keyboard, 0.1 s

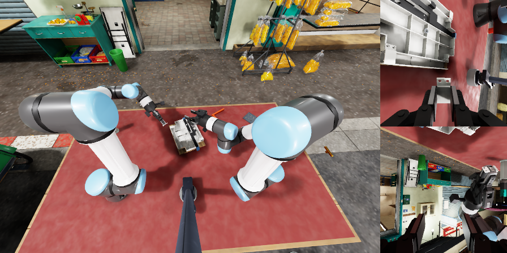R 3 610 499, -71 30 63, -66 3 -75, 50. L -188 700 511, 61 58 -54, 29 -79 -53, 17. Camera 852, 0 83 56, 100 0 0

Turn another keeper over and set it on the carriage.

R> d15 r4 s2 L> d8 f2 s9 i3 e1 j2 x17
